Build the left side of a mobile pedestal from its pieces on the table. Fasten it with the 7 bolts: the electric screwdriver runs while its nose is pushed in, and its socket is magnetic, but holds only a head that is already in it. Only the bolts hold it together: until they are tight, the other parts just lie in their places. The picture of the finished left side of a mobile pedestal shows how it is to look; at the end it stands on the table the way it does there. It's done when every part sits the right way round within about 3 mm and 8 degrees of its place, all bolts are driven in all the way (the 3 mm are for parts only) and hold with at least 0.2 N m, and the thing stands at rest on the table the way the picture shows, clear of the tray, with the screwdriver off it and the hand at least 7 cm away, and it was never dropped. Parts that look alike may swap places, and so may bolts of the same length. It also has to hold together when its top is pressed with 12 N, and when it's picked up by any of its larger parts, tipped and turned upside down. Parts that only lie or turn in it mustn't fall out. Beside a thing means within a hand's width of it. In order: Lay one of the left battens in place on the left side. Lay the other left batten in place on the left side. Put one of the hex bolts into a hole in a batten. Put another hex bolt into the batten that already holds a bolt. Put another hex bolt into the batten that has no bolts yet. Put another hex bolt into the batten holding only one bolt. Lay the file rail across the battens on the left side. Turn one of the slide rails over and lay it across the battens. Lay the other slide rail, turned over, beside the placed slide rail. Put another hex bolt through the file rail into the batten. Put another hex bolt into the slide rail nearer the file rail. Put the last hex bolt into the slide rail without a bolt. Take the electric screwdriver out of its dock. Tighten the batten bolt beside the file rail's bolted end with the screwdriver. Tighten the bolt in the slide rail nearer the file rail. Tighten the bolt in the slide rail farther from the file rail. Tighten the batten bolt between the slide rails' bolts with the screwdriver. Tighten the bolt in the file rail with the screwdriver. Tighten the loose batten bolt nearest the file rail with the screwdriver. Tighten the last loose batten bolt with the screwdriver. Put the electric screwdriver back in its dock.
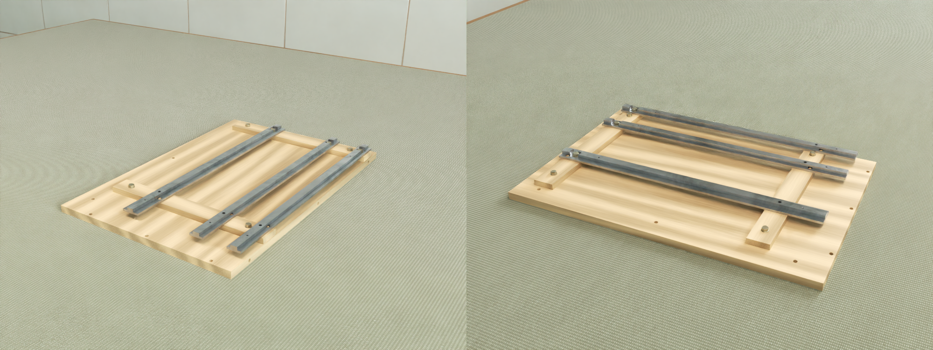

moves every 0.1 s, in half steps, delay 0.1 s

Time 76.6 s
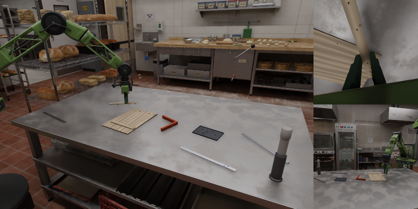C522 R446640587498600500499500600021e358503564

R574504460500564500500
R568506463500558500500
R557510470498546500500
R542512478498534498500
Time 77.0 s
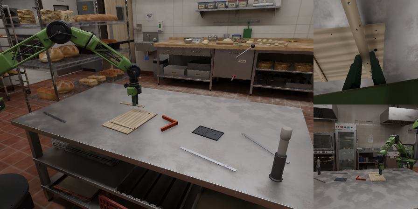C522 R462641579498600501545500589021e366515558

R522514489500520498500
R509510495
R502502498500502500500
hold
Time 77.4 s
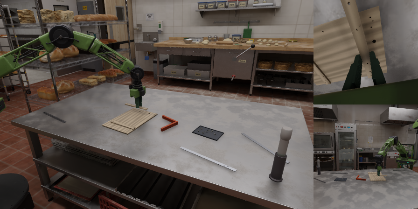C522 R467643576499600501556500583021e369520556

hold
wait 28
R508504501502500498500
R520510501507500495500
R534516501511500493500
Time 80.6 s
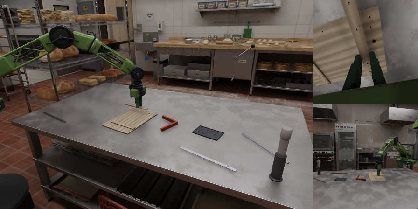C522 R467644576499600502556499583021e369521556

R544518500513500492500
R546520500514500490500
R542520500514500490500
R530520502511500493500
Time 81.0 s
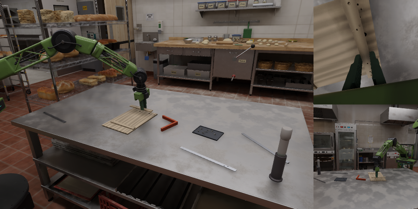C522 R476647576505599511556489582021e373527552

R516520502
R504514501
R502512500500500498500
R500506498
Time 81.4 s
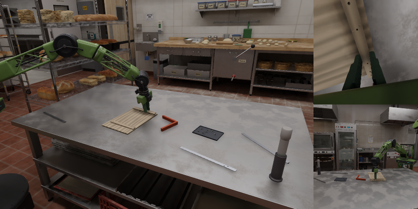C522 R480652577507599515555483582021e375532551

R498502498
R496502497
R496502497
R498502498
